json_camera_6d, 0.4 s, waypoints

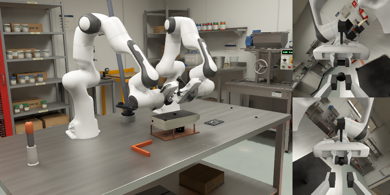R 147 -19 1596, 76 -15 64, 44 -61 -66, 22. L 191 -28 1633, -75 15 -64, -45 60 66, 15. Camera 1297, -3 -98 -19
{"right": {"position": [0.147, -0.019, 1.596], "rotation": [-0.485, -0.781, 0.394, 0.439, -0.607, -0.663], "gripper": 0.022}, "left": {"position": [0.191, -0.028, 1.633], "rotation": [-0.485, -0.783, 0.389, -0.447, 0.605, 0.659], "gripper": 0.015}}

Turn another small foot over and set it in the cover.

{"right": {"position": [0.172, -0.024, 1.618], "rotation": [-0.485, -0.780, 0.394, 0.438, -0.607, -0.663], "gripper": 0.022}, "left": {"position": [0.190, -0.027, 1.633], "rotation": [-0.486, -0.783, 0.387, -0.447, 0.604, 0.660], "gripper": 0.000}}
